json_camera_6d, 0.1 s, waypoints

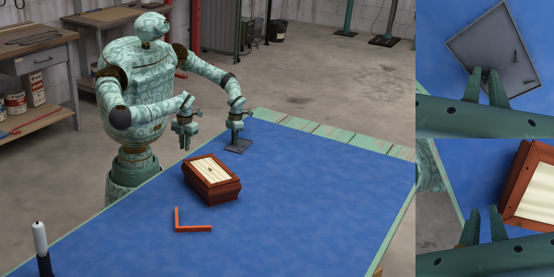R -99 36 2025, -2 89 46, 83 27 -49, 16. L 132 11 2334, -3 89 45, 29 44 -85, 14. Base. Camera 1087, 2 -89 -45
{"right": {"position": [-0.099, 0.036, 2.025], "rotation": [0.557, -0.372, 0.743, 0.830, 0.271, -0.487], "gripper": 0.016}, "left": {"position": [0.132, 0.011, 2.334], "rotation": [0.957, -0.109, 0.270, 0.290, 0.440, -0.850], "gripper": 0.014}, "base": [0.000, 0.000, 0.000]}

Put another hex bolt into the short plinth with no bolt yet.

{"right": {"position": [-0.099, 0.036, 2.024], "rotation": [0.557, -0.372, 0.743, 0.830, 0.270, -0.487], "gripper": 0.016}, "left": {"position": [0.132, 0.016, 2.336], "rotation": [0.955, -0.110, 0.276, 0.295, 0.444, -0.846], "gripper": 0.014}, "base": [0.000, -0.001, 0.001]}
